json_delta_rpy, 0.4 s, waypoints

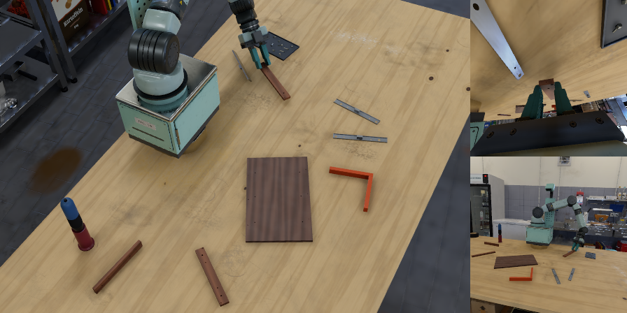R 116 378 57, 55 -34 -77, 53 85 0, 25. Camera 917 -1001 1465, -37 53 -77, 86 51 -6

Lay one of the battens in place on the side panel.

{"arm": {"position": {"x": 41.1, "y": -72.6, "z": 69.3}, "rotation": {"roll": 10.4, "pitch": 17.4, "yaw": 13.6}, "grip": 0.24}}
